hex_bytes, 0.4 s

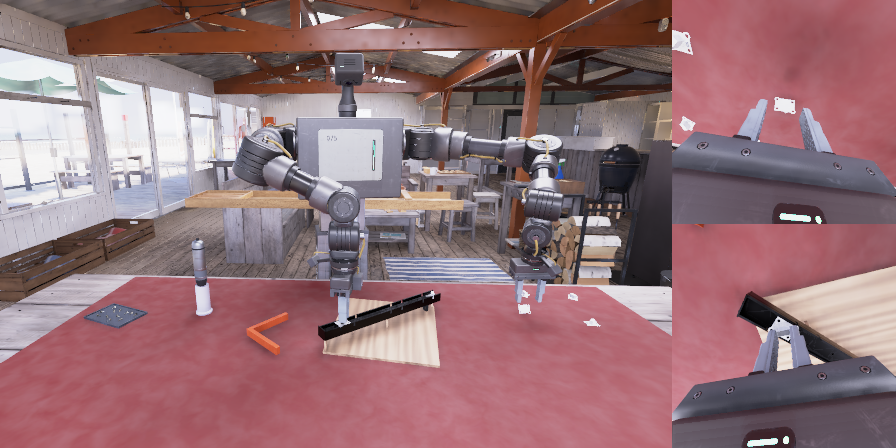R 19 447 850, 0 100 0, 20 0 98, 17. L 564 470 998, 7 99 13, -99 6 9, 46. Base. Camera 527, 0 24 97, 100 0 0

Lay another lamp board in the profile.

8007FE841800800800D8C80080080080080080093F800800800
